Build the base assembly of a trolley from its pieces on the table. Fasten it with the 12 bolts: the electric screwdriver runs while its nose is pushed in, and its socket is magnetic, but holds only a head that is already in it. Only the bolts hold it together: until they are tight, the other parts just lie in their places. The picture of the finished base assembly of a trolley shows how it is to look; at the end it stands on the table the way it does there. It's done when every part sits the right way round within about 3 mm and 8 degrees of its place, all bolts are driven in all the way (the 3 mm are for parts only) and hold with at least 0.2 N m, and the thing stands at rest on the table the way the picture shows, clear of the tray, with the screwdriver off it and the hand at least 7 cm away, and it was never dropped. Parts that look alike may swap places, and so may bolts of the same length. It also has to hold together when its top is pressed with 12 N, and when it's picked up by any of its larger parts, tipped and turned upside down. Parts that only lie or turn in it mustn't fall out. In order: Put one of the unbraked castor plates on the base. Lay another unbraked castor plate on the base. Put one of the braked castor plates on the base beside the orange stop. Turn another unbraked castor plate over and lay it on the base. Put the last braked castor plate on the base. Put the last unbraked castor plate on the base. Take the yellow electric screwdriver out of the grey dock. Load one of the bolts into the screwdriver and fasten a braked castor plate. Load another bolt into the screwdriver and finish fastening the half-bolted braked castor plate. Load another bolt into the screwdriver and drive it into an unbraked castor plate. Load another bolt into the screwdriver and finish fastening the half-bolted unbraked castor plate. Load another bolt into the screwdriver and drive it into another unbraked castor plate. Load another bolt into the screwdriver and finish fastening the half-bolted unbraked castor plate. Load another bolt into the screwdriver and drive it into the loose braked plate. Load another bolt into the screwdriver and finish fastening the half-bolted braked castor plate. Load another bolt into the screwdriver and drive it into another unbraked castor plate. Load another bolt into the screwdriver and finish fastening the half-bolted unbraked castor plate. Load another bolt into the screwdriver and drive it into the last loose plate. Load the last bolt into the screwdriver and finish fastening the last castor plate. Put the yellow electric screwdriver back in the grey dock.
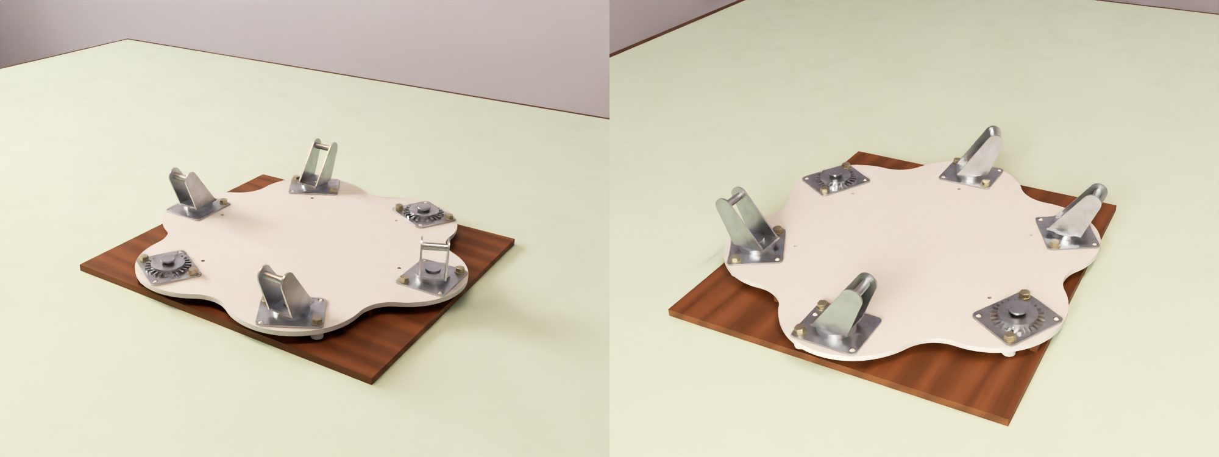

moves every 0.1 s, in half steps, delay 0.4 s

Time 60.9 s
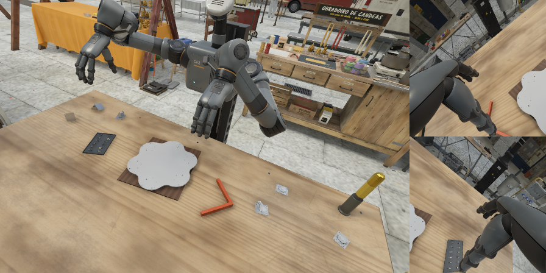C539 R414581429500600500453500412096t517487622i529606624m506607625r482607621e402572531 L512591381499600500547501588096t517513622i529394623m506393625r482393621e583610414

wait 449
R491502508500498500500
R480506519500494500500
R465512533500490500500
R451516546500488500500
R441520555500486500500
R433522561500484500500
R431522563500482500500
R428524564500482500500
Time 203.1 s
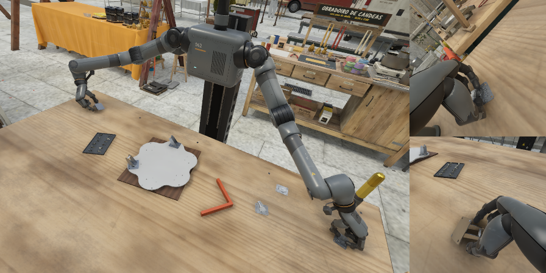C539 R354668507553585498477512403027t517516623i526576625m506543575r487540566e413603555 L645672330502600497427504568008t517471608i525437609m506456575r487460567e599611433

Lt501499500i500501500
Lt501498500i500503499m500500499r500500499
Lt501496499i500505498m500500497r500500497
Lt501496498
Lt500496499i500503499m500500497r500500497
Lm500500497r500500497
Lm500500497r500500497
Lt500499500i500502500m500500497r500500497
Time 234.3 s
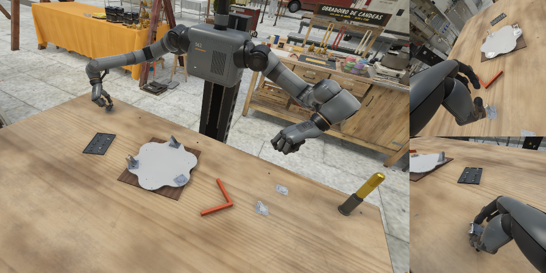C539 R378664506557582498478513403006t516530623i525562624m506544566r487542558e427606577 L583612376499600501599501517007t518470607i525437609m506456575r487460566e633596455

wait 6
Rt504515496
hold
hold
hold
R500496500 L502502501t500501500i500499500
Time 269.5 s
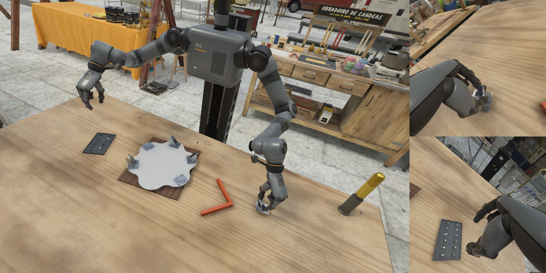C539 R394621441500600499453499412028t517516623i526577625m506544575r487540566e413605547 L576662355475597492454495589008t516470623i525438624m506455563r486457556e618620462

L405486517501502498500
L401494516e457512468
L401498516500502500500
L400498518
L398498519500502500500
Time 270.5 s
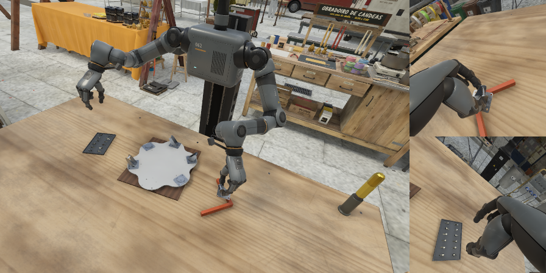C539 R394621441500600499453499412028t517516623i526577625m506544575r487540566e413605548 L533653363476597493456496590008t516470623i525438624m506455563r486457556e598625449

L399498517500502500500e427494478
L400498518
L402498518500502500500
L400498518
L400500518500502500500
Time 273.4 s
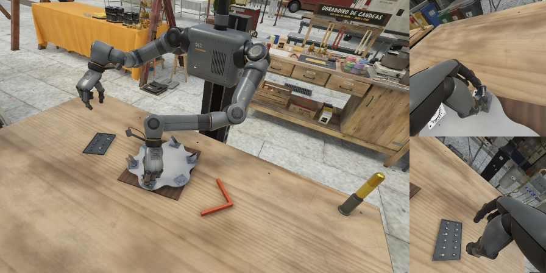C539 R394621441500600499453499412028t517516623i526577625m506544575r487540566e413605548 L462661375478597495462496592007t516470623i525438624m506455563r486457556e546616435

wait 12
L500504500t501494499i499506499
Lt500501500i500499500
hold
Lt500502500i500499500
Lt500502500i500498500
Lt500503500i500497500
Lt501509500i501490500m500501505r500501504
Lt501511500i501490500m500500506r500503506
Li501492500m500500506r500502508
Lm500500506
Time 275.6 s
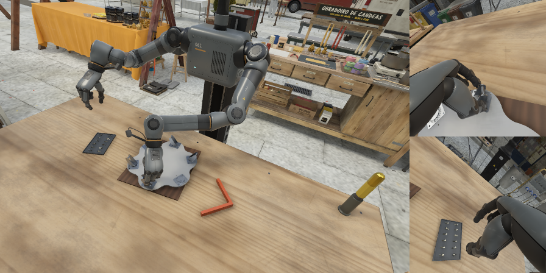C539 R394621441500600499453499412028t517516623i526577625m506544575r487540566e413605548 L462662375478598495462496592011t516472623i525435625m506455563r486457556e546616435

Lr500500504
Lm500501504
Lr500500502
hold
L500488500
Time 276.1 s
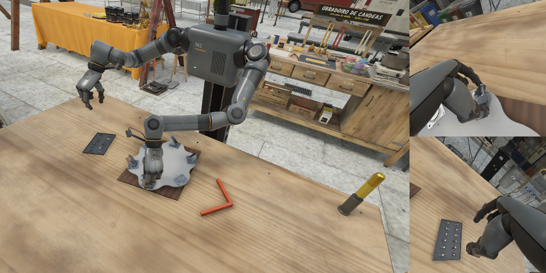C539 R394621441500600499453499412028t517516623i526577625m506544575r487540566e413605548 L462662375478598495462496592027t517483623i526424625m506455571r487460564e546616435

L500470500
L500452500
L500442500e504482480
L499448502
L500460500
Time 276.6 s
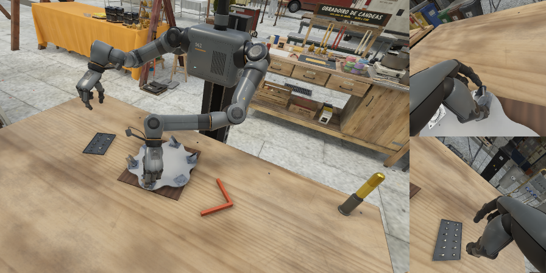C539 R394621441500600499453499412028t517516623i526577625m506544575r487540566e413605548 L462660375478597495462496592028t517484623i526423625m506456575r487460567e546616435

L500478500
hold
hold
hold
hold
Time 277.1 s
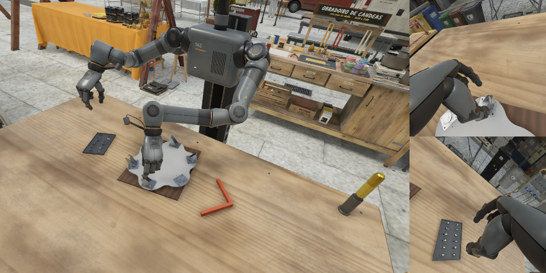C539 R394621441500600499453499412028t517516623i526577625m506544575r487540566e413605548 L462647375478597495462496592028t517484623i526423625m506456575r487460567e547612432

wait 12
Lt500500501
Lt507497501i500499499m500500501
Lt533481498i500498495m500496510r500499505
Lt550459484i500499488m500485522r500493518
Lt544440466i501499484m500471528r499477531
Lt519441460i501497487m500466524r498465531
Lt499461472m500479513r498474518
Lt493482488i500496497m500486506r499486507
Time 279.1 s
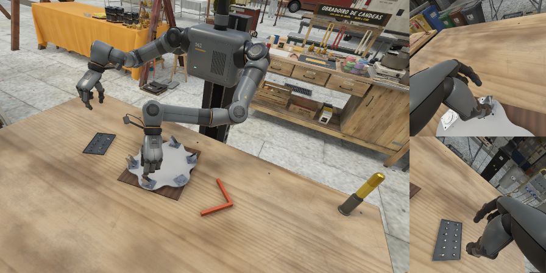C539 R394621441500600499453499412028t517516623i526577625m506544575r487540566e413605548 L462647375478597495462496592024t529480624i526423623m506456578r487460568e547612431

Lt497494496m500493502r499492502
Lt497496497
hold
Rt500497501i500504502
Rt500488501i501514502 Lt499499500
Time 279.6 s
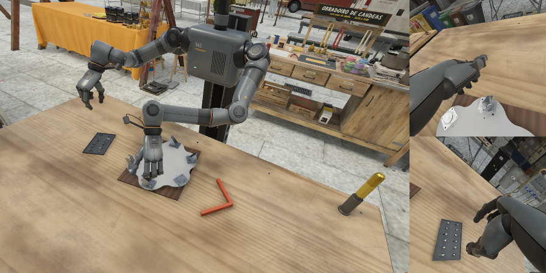C539 R394621441500600499453499412028t517516623i526577625m506544575r487540566e413605548 L462647375478597495462496592000t570409582i527420605m506420610r485427604e547612431

Rt500479500i502522500
Rt500477498i502522497
Rt500483497
hold
hold
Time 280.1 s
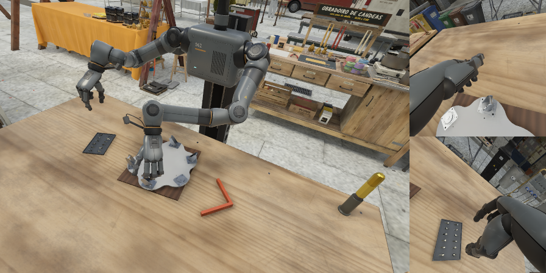C539 R394621441500600499453499412040t516508624i527587627m506544575r487540566e413605548 L462647375478597495462496592000t567405579i527419605m506415611r484421606e547612431

hold
hold
hold
hold
hold
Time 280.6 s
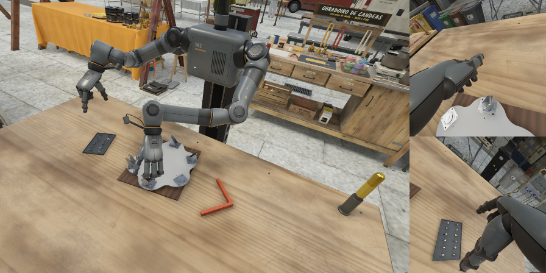C539 R394621441500600499453499412070t516487622i529605624m506544575r487540566e413605548 L462647375478597495462496592000t567405579i527419605m506415611r484421606e547612431

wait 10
Rt500511502i499491501 L500492500
Rt501516501i499485502 L500474500
Rt501517495i499485497 L502452499
Rt500514489i499487491 L506428500e501480482
Rt500513485i499488485 L521416498497500503500
Rt500511490i499489488 L545416495496500507500
Rt500511495i499490494 L569428494494498513500
Rt500510498i499490498 L588448493491496516500
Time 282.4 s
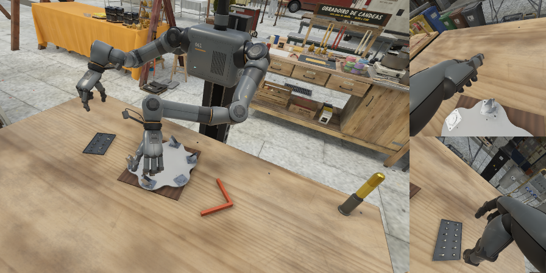C539 R394621441500600499453499412040t517507618i527586621m506544575r487540566e413605548 L462637375478597495462496592000t567405579i527419605m506415611r484421606e546610429

Rt500512499i499489499 L600466493490496518500e598530507
Ri499488500 L607478493490498518500
Ri499495500 L607486491488498517500
Rt500503500i500496500 L607486491488496519500
Rt500498500i500498499 L605484490490496520500e604520544
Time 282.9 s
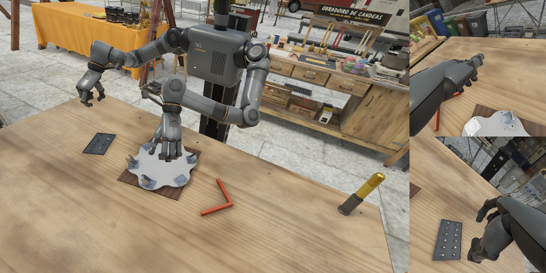C539 R394621441500600499453499412017t517523608i526570609m506544575r487540566e413605548 L479620373468594488460498592000t567405579i527419605m506415611r484421606e559612427

Rt500500498i499491496m500500498r500500499 L605486490490496520500
Rt502509495i499486492m500500497r500500497 L605486492488496519500
Rt503517492i499483490m500500497 L607486493488496519500
Rt501514495i499491495m500500497r500500497 L607486493488496519500
R500500500t499497503i501510506m500500503r500500503 L605486492488496519500e571502582
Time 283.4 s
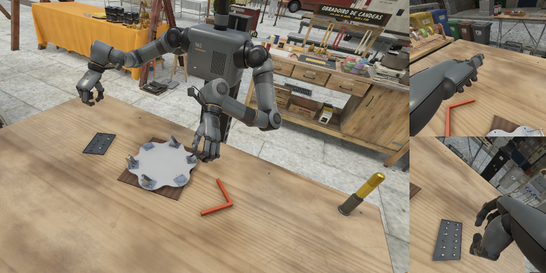C539 R394621441500600499453499412005t517530607i525560609m506544575r487540566e413605548 L508615370451584477458500591000t567405579i527419605m506415611r484421606e588620436

Ri501510505 L607486491488496519500
Rt499494503 L605486490488496519500
Rt499497502 L605486492486494519500
L605486492486494519500
L605488490488496519500e524492572
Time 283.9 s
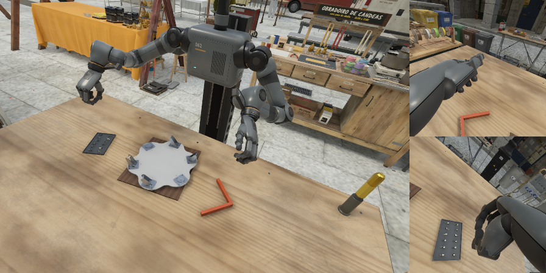C539 R394621441500600499453499412000t518537605i525554606m506543573r487540565e413605547 L536610368437570466455503589000t567405579i527419605m506415611r484421606e611623457

L605488490488496519500
L605488492488496519500
L603488492486496519500
L603488492486496519500
L601486491488496519500e526472533
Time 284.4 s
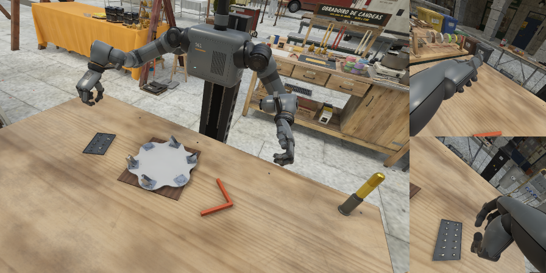C539 R394621441500600499453499412002t517533608i525560609m506544575r487540567e413605547 L565606365427553456451505587000t567405579i527419605m506415611r484421606e621623480

L603486490488494519500
L605488490487496517500
L605488490487496517500
L606488488488496519500
L604488488488496519500
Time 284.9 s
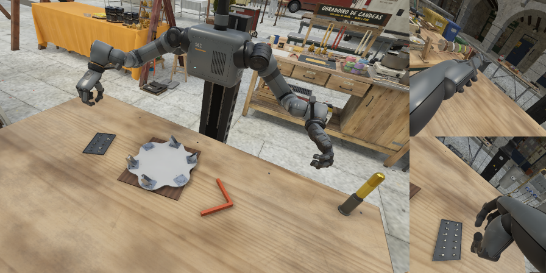C539 R394621441500600499453499412002t517533608i525560609m506544575r487540567e413605547 L597601362421531448447506584000t567405579i527419605m506415611r484421606e628615494

L603486490486496519500
L601486491486496519500
L601488491486496519500
L593490491488496517500
L578496492490498514500
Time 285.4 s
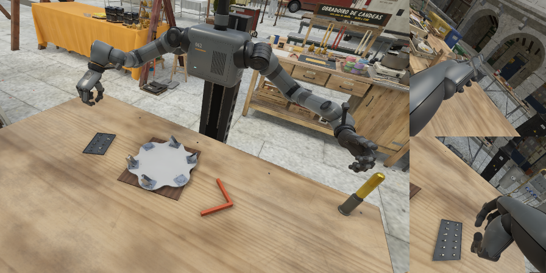C539 R394621441500600499453499412002t517533608i525560609m506544575r487540567e413605547 L623597359419512443443508582000t567405579i527419605m506415611r484421606e633608495

L561502493491498510500
L543510496493498508500
L528516498
L513524500499498502500
L504522501
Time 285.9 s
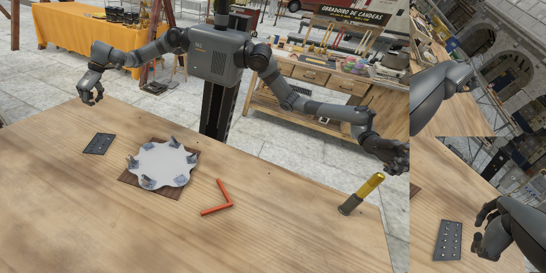C539 R394621441500600499453499412002t517533608i525560609m506544575r487540567e413605547 L648594357420492440440508579000t567405579i527419605m506415611r484421606e627616482

L500514500
hold
hold
hold
hold
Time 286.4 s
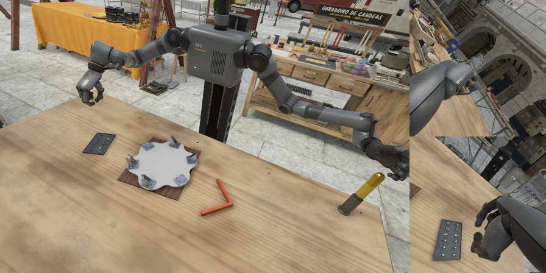C539 R394621441500600499453499412002t517533608i525560609m506544575r487540567e413605547 L653599356421488440439508579000t567405579i527419605m506415611r484421606e625618477

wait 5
L500502500
L500516500
L500534500
L500546500
L500550500
L500548500
L500546500499502502500
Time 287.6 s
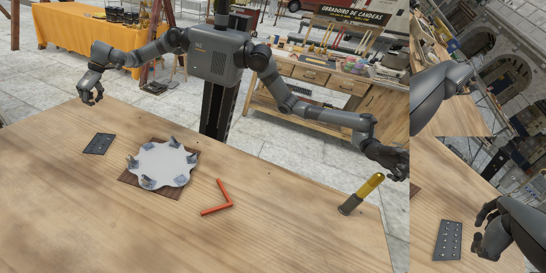C539 R394621441500600499453499412002t517533608i525560609m506544575r487540567e413605547 L653600356421488440439508578000t567405579i527419605m506415611r484421606e624619477

L501540496
L500534494
L499522491
L497514489
L497506489
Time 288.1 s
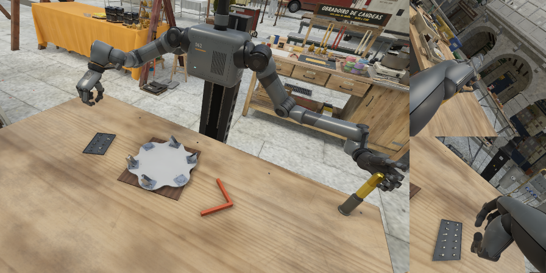C539 R394621441500600499453499412002t517533608i525560609m506544575r487540567e413605547 L653614356421487440439508579000t567405579i527419605m506415611r484421606e620622473

L497504489
hold
L499500496
L501500498
hold
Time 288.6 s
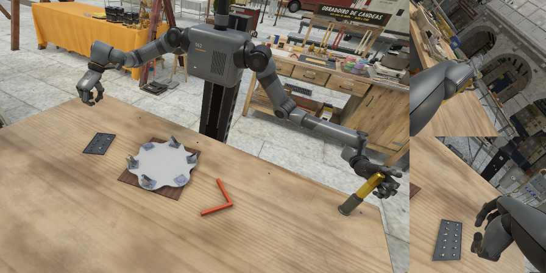C539 R394621441500600499453499412002t517533608i525560609m506544575r487540567e413605547 L653619353421487440439508579000t567405579i527419605m506415611r484421606e619622470

hold
Li499511495m500512494r501511494
Li499513493m500514492r501513493
Li499512493m500514492r501513492
Li499510491m500512491r501511491
Li499509491m500511490r501510490
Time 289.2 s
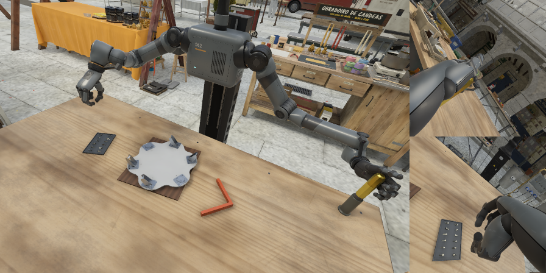C539 R394621441500600499453499412002t517533608i525560609m506544575r487540567e413605547 L653619352421488440439508579000t567405579i527419605m506415611r484421606e619622469

Li499508491m500509489r501508490
Li500507490m500507489r500507489
Li500506490m500507489r500506489
Li500499502m500507488r500506489
Lm500507488r500501498
